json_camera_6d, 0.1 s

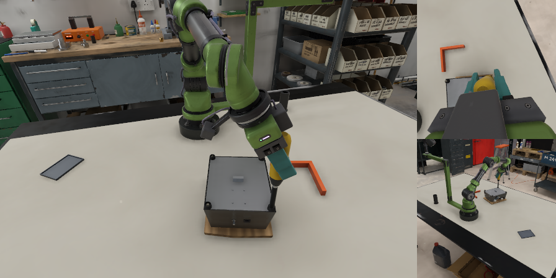R 142 47 435, 54 70 47, 1 55 -83, 35. Camera 505, -4 -83 -56
{"arm": {"position": [0.142, 0.047, 0.435], "rotation": [0.842, -0.454, -0.291, 0.011, 0.555, -0.832], "gripper": 0.035}}

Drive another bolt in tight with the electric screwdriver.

{"arm": {"position": [0.143, 0.052, 0.439], "rotation": [0.844, -0.453, -0.289, 0.012, 0.554, -0.833], "gripper": 0.000}}
